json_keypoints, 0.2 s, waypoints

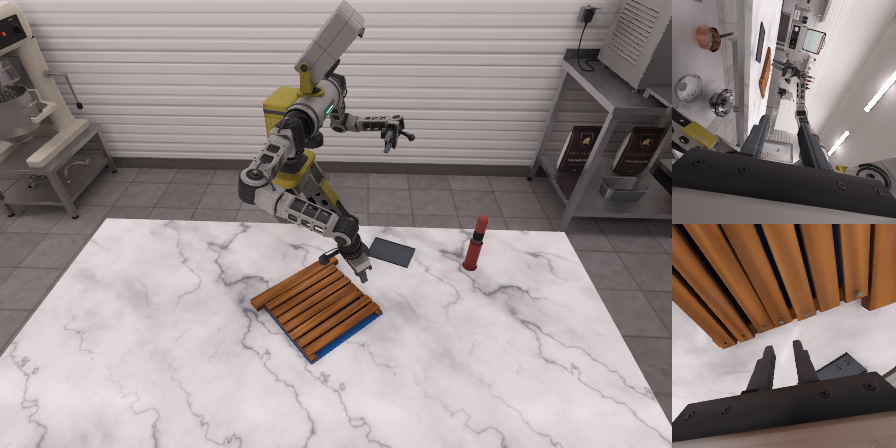R 384 -516 63, 18 18 -97, -73 68 -1, 26. L 309 142 140, 0 -100 1, 0 1 100, 40. Base. Camera 584 -1325 987, -25 72 -65, 95 31 -1
{"right": {"points": [362.2, -537.5, 178.9, 401.1, -531.4, 63.3, 367.6, -500.4, 62.7]}, "left": {"points": [309.6, 261.9, 138.7, 309.3, 142.1, 169.9, 309.5, 141.6, 109.6]}, "base": [0.0, 0.0, 0.000]}

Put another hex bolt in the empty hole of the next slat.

{"right": {"points": [383.7, -479.4, 179.7, 405.1, -493.2, 60.2, 367.9, -466.7, 59.2]}, "base": [0.0, 0.0, -0.001]}
